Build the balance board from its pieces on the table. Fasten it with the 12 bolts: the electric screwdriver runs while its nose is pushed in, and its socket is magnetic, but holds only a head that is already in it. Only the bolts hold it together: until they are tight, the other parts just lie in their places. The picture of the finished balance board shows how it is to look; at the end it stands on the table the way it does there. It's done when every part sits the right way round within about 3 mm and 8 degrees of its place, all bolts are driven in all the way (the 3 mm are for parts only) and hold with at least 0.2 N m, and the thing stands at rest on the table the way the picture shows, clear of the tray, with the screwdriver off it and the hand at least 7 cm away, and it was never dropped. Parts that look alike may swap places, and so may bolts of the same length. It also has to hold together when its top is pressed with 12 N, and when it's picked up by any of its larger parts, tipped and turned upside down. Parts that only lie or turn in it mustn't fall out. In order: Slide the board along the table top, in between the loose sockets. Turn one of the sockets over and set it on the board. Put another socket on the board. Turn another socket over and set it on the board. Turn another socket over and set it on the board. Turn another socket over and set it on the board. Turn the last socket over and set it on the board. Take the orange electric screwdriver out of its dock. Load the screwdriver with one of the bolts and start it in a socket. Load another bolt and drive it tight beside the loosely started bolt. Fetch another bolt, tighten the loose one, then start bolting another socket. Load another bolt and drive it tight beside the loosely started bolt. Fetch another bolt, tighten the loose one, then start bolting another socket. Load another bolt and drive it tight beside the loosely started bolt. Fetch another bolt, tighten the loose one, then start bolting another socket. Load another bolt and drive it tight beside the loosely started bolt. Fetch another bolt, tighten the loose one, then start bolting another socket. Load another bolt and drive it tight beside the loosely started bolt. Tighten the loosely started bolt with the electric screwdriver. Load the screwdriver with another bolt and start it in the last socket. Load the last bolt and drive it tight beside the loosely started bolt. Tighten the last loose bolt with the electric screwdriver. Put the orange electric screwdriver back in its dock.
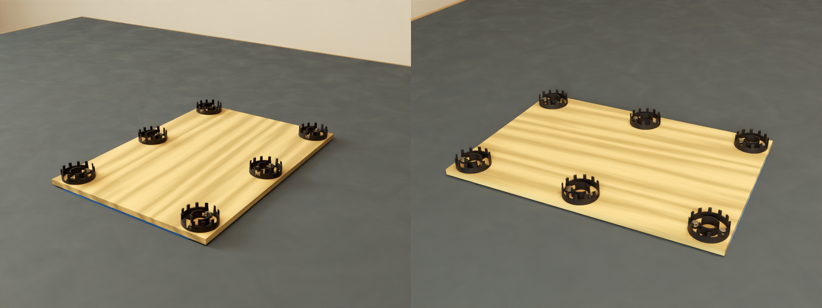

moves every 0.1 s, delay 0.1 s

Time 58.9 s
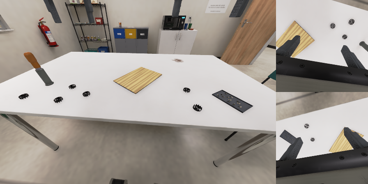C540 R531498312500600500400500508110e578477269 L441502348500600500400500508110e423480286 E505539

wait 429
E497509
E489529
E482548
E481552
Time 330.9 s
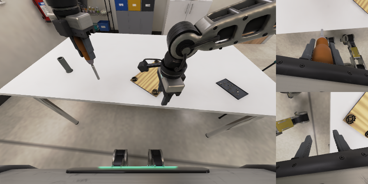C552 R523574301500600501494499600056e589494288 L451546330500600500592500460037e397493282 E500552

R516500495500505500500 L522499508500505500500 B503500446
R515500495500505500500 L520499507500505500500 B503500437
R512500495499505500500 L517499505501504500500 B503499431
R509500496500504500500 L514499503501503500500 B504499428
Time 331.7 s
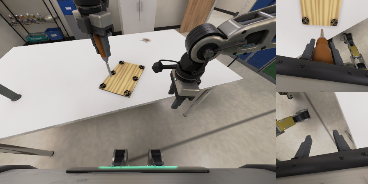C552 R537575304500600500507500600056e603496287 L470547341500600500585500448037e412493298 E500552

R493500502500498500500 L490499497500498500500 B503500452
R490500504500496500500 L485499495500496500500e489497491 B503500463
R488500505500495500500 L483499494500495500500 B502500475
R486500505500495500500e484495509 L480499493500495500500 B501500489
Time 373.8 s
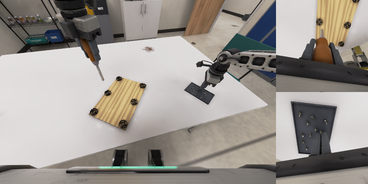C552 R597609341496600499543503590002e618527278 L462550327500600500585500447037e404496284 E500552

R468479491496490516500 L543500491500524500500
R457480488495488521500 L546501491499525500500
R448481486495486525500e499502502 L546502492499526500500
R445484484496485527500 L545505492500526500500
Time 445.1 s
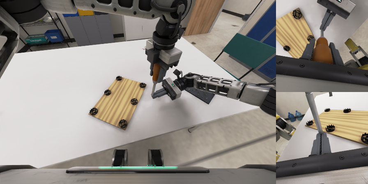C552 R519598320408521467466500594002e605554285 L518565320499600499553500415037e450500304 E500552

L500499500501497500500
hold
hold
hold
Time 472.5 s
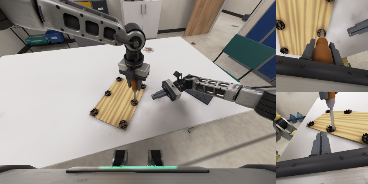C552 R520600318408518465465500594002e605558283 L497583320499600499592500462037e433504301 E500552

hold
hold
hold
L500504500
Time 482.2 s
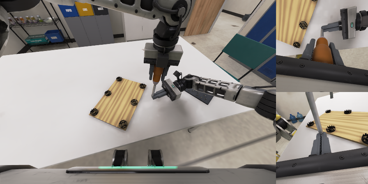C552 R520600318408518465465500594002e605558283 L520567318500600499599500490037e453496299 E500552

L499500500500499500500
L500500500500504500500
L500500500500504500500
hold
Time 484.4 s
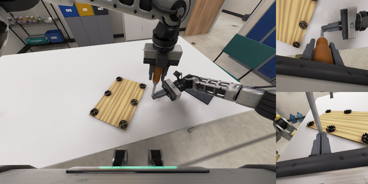C552 R520600318408519465465500594015e605558283 L520567318500600499599500489037e452496299 E500552

hold
R502500500 L500497500
R504500501499500500500 L499494502
R508499502496501497500 L497493508500502500500
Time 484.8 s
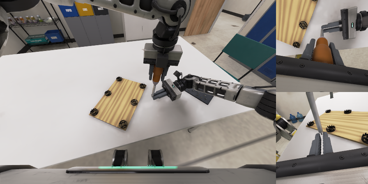C552 R520600318408519465465501594007e605558283 L520566318500600499599500489037e452496299 E500552

R512497502491502493500 L495493515500504500500
R518495504483505487500e510481501 L493495525500505500500
R522494505475508480500 L490498533500507500500
R526493506467512474500 L488505538500509500500
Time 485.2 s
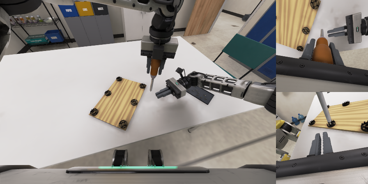C552 R528598320410528466475530592007e609550283 L516564329500600498598500481037e451499300 E500552

R528492504462517470500 L488511541501509500500
R529492504461521468500 L489517539501509500500
R530493504461524468500 L490519535500509500500
R531495505462527469500e508469496 L491518528500507500500
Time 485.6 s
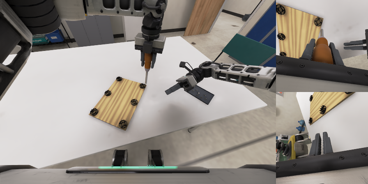C552 R541594322419551470526577559007e615536280 L511571345500600498594500467037e454508303 E500552

R531497506464530470500 L493514520501504500500e507511502
R533499506466533470500 L497508511501503500500
R535500505469535471500 L499503504
R535502505471538472500
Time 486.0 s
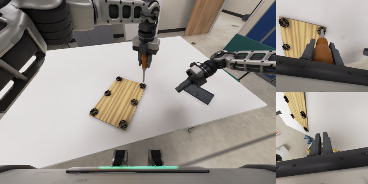C552 R556593325434571475574567493007e617524278 L509576351500600499593500463037e456512304 E500552

R534502506473541472500e506493490 L500500501
R534502507475543473500e507498490 L500500500
R534501508478545475500e505497492 L500500500
R533502508481546476500e504496493
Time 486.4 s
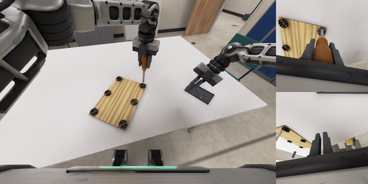C552 R571594328453587483565521427007e620520274 L509576351500600499593500463037e456512304 E500552

R533505506484548476500e505500493
R533506506487550477500
R532508505490551479500e503499495
R532508506493551481500e503504494
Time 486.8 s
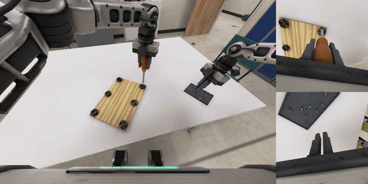C552 R583598331473596491507492401007e621522272 L509578351500600499593500463037e456513304 E500552

R532510506496550482500
R529513505499544484500
R523515504501536488500e501506500
R515518502501525492500
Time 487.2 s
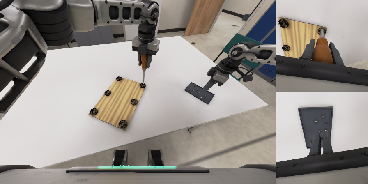C552 R598602334496600499435497424007e622521270 L509575351500600499593500463037e456512304 E500552

R509517501501515495500
R503513501
R501509500
R500504500500500500500
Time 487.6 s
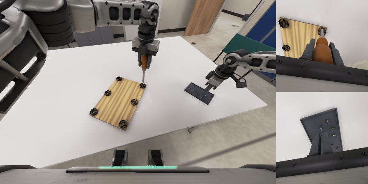C552 R600608334500600500425500434007e622524272 L509576351500600499593500463037e456512304 E500552

hold
hold
hold
hold
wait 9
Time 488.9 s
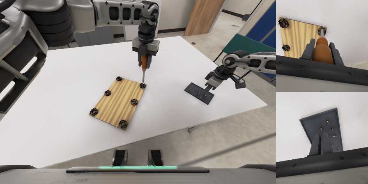C552 R600608334500600500425500434007e621524272 L509576351500600499593500463037e456512304 E500552

hold
hold
hold
hold
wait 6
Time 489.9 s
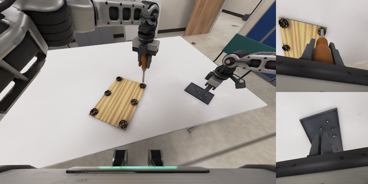C552 R600608334500600500425500434007e621524272 L509576351500600499593500463037e456512304 E500552

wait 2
R500501499
R500503499 L500501498
R500505499500499500500 L501503497
R500507500 L500504498
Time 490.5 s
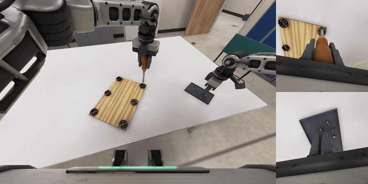C552 R600610334500600500425500433007e621524272 L509577351500600499593500463037e456512304 E500552

R500508500500499501500 L500505499
R500508500 L500504500
R500506500 L500503500
R501503500 L500502500
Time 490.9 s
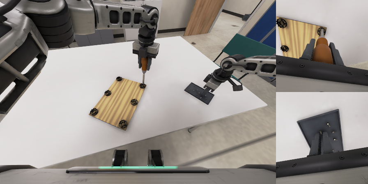C552 R600613334499600500426500433007e621525273 L509579351500600499593500463037e456513304 E500552

R501502499 L500502500
hold
L500500500
L500500500
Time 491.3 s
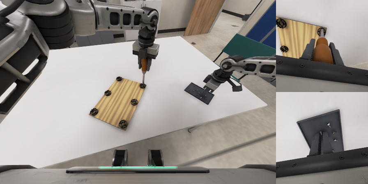C552 R600613334500600500426500433007e621526273 L509580351500600499593500463037e456514304 E500552

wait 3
L500501501
hold
hold
L501502500
hold
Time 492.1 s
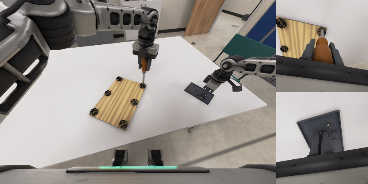C552 R600613334500600500426500433007e621526273 L509580351500600498593500463037e456514304 E500552

hold
hold
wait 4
R500501500500500500503 L500501500
R500501500500500500503 L500500500
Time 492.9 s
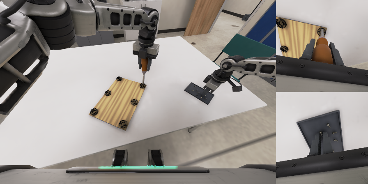C552 R600613334500600500426500433010e621526273 L509580351499600499593500463037e456514304 E500552

R500501501500500500496 L500500500
hold
hold
L500500501
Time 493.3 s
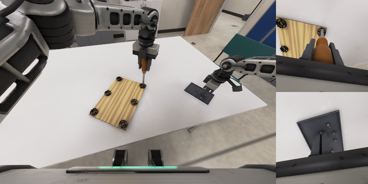C552 R600613334500600500426500433003e621526273 L509580351500600499593500463037e456514304 E500552

hold
hold
hold
R500501500500499500495
hold
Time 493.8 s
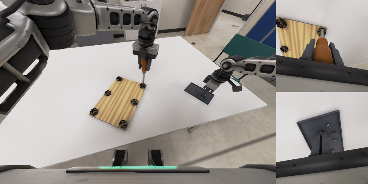C552 R600613334500600500426500433003e621526273 L509580351500600499593500463037e456514304 E500552

hold
hold
L500501500
hold
L500502501
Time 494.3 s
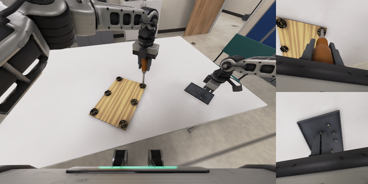C552 R600613334500600500426500432002e621526273 L509580351500600499593500463037e456514304 E500552

hold
hold
hold
hold
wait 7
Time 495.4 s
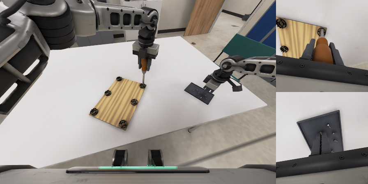C552 R600613334500600500426500432002e621526273 L509580351500600498593500463037e456514304 E500552

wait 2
R500499501 L500501500
R500497501 L500500500
R498493501500498501500 L500499500
R495488499500494502500
R490485498499486504500 L500500501
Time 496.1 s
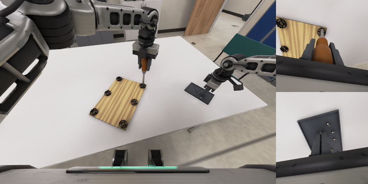C552 R600611334499600500428499430002e621525272 L509580351500600499593500463037e456514304 E500552

R484485497499476507500
R479485496499468511500
R474485495500460514500 L501500500
R471487495503455516500
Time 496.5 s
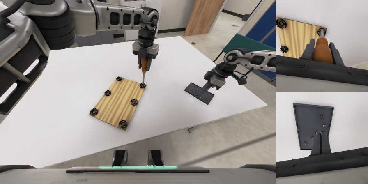C552 R590603332484599494471490405002e622525271 L509580351499600499593500463037e456514304 E500552

R470488495505454518500 L501501500
R471489495507455519500e498502503 L500501500
R470490494510456519500 L500501499
R469491494513456520500 L499500499
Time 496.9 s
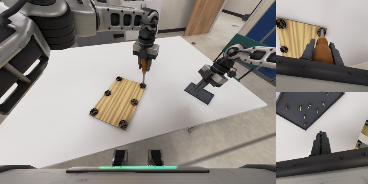C552 R577598329464592486540502408002e621526272 L509580351500600499593500463037e456514304 E500552

R468494493515457521500
R468496494518459522500
R468496494520460523500
R467496494521462524500
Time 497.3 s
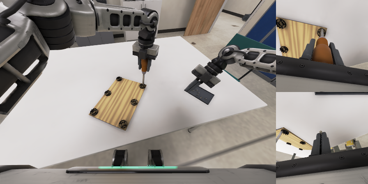C552 R565596326448583480577536447002e621530273 L509581351500600499593500463037e456514304 E500552

R467497494523464525500
R467497494526465525500
R468497495528467526500e494513506
R469498495529470526500
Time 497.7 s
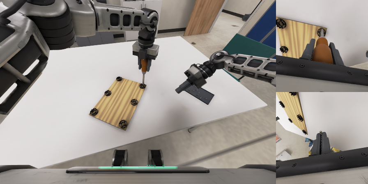C552 R548595323429565473563576518002e618538276 L509581351500600499593500463037e456514304 E500552

R470500495531472527500
R470502494532473528500
R471504495533476528500
R471506495535479528500
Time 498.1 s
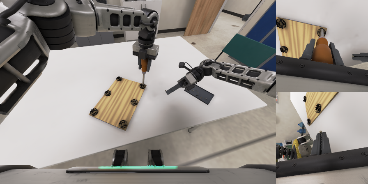C552 R535596321417546468512570571002e614548278 L509581351500600499593500463037e456514304 E500552

R472507495536481529500
R474506495535484528500
R476506496532488524500
R481505497526492520500
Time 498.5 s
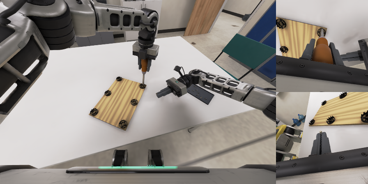C552 R523599319410527466471522593002e607560279 L509581351500600499593500463037e456514304 E500552

R487503497518495514500
R493502498510498508500
R497501499504499503500
hold
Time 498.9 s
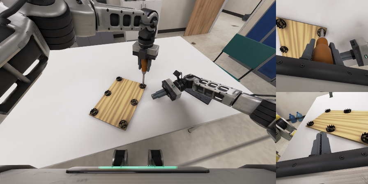C552 R520600318408519466465500594002e605565278 L509581351500600499593500463037e456514304 E500552

hold
hold
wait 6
L500499501
L500500501
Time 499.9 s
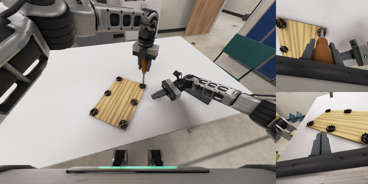C552 R519600318408520465465501594002e604565278 L509581351500600499593500463037e456514304 E500552

hold
L500500500
R500500500 L500500500
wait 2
L500500500
L500501501
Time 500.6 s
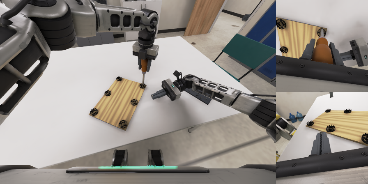C552 R520600318408520465465501594002e604565278 L509581351500600499593500463037e456515304 E500552

hold
L499500500
L499500499
L500500499
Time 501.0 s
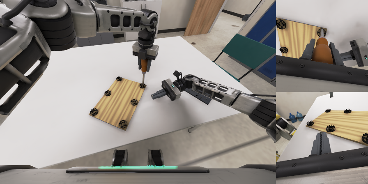C552 R519600318408520465465500594002e604565278 L509581351500600499593500463037e456515304 E500552

hold
hold
hold
L499501500
hold
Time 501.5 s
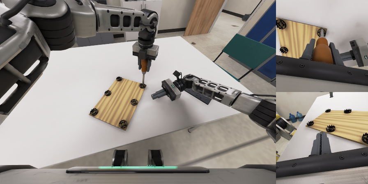C552 R519600318408520465465500594002e604565278 L509581351500600499593500463037e456515304 E500552

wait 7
L500499500
L500498501
L500498500
hold
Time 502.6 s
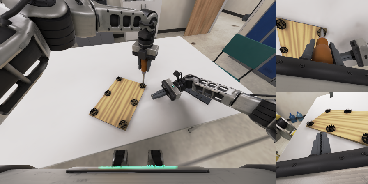C552 R519600318408520465465501594002e604565278 L509581351500600499593500463037e456515304 E500552

hold
hold
L500499499
hold
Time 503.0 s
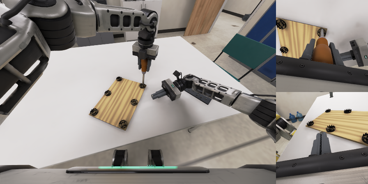C552 R519600318408520465465501594002e604565278 L509581351500600499593500463037e456515304 E500552

L501500500
L501500501
L500500501
L499499500
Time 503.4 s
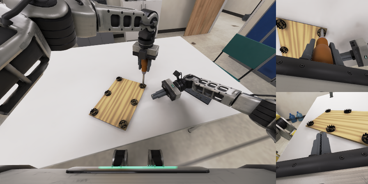C552 R520600318408520465465501594002e604565278 L509581351499600499593500463037e456515304 E500552

L499499499
hold
L500500499
L501500500
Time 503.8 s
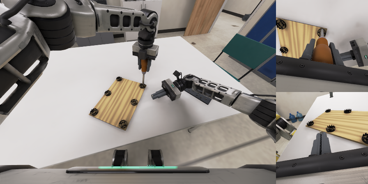C552 R520600318408520465465501594002e604565278 L509581351500600499593500463037e456515304 E500552

hold
L500501500
hold
hold
hold
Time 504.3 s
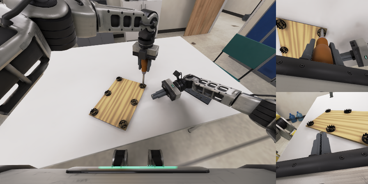C552 R519600318408520465465500594002e604565278 L509581351500600499593500463037e456515304 E500552

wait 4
L500500500
L500499501
L500498501
L500498500
hold
L500499500
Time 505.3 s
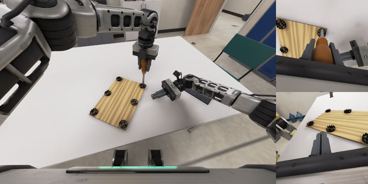C552 R519600318408520465465501594002e604565278 L509581351500600499593500463037e456515304 E500552

hold
L501500499
hold
L500499501
hold
